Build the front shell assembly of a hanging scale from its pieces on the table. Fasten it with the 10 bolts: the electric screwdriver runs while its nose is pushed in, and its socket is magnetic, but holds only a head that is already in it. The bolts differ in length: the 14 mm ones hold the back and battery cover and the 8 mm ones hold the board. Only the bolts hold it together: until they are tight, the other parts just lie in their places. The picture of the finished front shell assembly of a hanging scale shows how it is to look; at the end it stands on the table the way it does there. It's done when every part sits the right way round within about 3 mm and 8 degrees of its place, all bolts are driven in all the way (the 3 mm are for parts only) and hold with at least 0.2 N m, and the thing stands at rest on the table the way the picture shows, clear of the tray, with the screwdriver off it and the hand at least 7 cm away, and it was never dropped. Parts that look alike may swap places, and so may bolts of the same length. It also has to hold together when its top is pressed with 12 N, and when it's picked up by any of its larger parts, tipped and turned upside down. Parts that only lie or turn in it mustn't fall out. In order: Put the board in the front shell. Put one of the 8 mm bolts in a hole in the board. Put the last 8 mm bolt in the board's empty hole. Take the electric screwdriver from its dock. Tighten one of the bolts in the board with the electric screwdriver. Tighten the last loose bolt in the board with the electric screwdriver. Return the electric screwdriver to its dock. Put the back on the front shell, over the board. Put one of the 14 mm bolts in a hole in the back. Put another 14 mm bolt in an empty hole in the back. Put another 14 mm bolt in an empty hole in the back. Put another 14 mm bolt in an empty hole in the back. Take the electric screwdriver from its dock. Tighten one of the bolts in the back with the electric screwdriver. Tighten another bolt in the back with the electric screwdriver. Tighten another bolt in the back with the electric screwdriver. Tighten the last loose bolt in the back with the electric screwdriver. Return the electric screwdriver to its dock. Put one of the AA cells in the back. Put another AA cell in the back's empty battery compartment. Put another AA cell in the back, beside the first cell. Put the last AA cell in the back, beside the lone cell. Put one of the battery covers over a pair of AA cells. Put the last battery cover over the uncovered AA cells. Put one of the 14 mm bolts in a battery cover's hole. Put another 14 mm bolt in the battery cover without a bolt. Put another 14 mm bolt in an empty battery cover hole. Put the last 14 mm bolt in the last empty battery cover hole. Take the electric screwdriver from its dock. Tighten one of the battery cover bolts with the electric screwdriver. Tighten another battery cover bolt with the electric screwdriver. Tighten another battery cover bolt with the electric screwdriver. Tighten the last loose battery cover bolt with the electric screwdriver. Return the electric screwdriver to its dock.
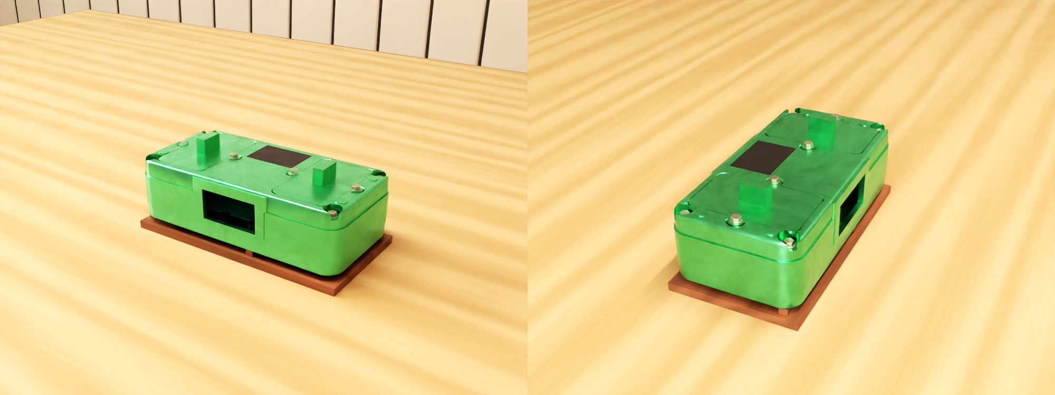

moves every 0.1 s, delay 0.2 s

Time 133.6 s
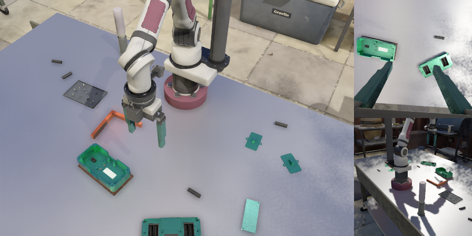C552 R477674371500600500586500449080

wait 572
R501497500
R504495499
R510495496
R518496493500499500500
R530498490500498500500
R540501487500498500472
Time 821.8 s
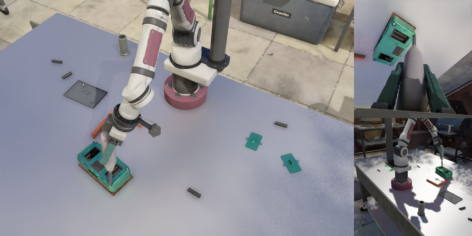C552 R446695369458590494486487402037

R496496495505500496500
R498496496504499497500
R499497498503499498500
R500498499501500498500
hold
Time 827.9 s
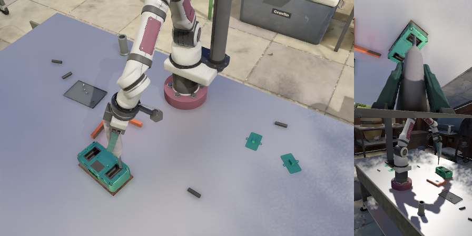C552 R453689378466594503489499401037

hold
hold
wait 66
R501500500
R501501500
R502502500
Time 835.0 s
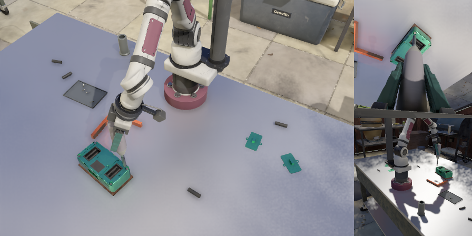C552 R453691379467594504489500401037

R502503499
R502504499
R502503500
R502503500
R501502500
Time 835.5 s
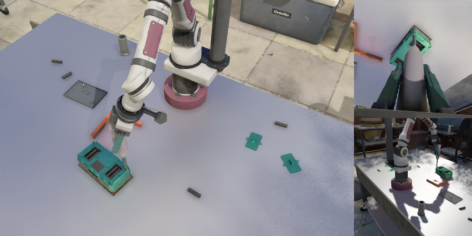C552 R454693379467594504489500401037

R501501500
R500501500
hold
R500502501
R500503501
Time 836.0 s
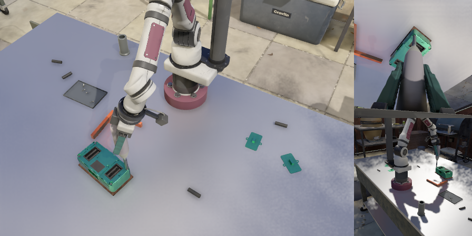C552 R455694379467594504489500401037

R500503500
R500504500
R500504500
R500504501
R500503500
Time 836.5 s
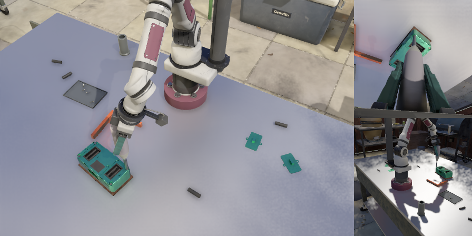C552 R455695379466594504489500401037

R500503500
hold
R500503500
hold
R500503500
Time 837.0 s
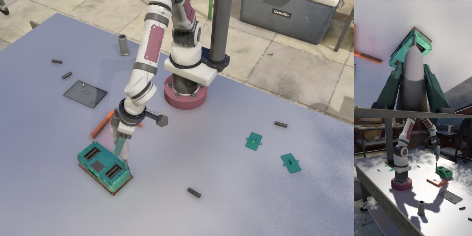C552 R455695379466594504489500401037

hold
R500504500
hold
hold
hold
